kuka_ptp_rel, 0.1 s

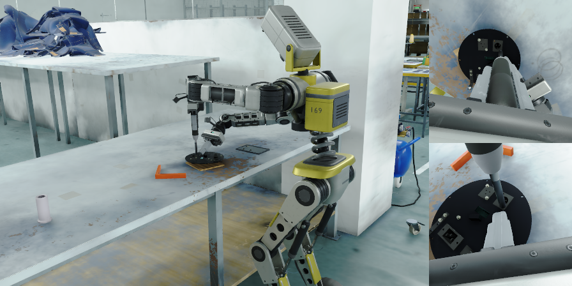R joints 51 13 -57 57 -83 56 -69, 546 46 43, 7 82 -57, 100 -8 1, 0. L joints 93 14 -94 61 -85 89 79, 554 76 172, -1 -1 -100, 53 -85 1, 30. Torso joints 378. Base. Camera -794 1528 649, 62 -73 -27, -77 -64 -3

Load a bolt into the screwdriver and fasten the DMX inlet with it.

R: PTP_REL {A1 0.02, A2 -0.05, A3 0.02, A4 -0.13, A5 0.04, A6 0.03, A7 -0.08}
R: GRIP(0.4)
L: PTP_REL {A1 -0.20, A2 -0.20, A3 -0.08, A4 -0.43, A5 -0.08, A6 -0.16, A7 -0.24}
L: GRIP(20.3)
